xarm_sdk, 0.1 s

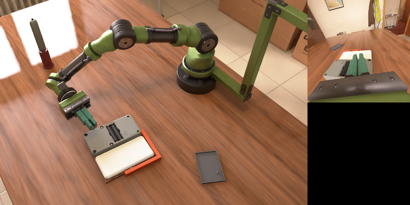R 490 14 94, -9 98 -16, 100 9 0, 6. Camera 687 625 912, -39 -52 -76, -80 59 0
arm.set_servo_cartesian([490.4, 14.2, 94.0, 179.4, -80.9, 96.0])
arm.set_gripper_position(53)

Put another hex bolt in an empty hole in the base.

arm.set_servo_cartesian([502.4, -1.1, 93.3, 179.7, -84.1, 87.3])
arm.set_gripper_position(0)
